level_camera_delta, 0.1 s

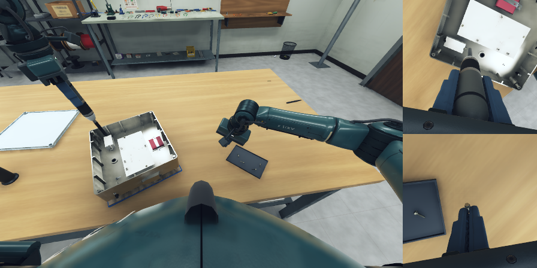R 100 481 380, -17 96 20, -88 -24 40, 2. L -366 246 357, 6 100 1, 64 -3 -77, 29. Base. Head 0 48. Camera 531, 0 74 67, 100 0 0

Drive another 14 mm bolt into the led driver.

R461492502484538514499 L532475504500500489486 B500500500
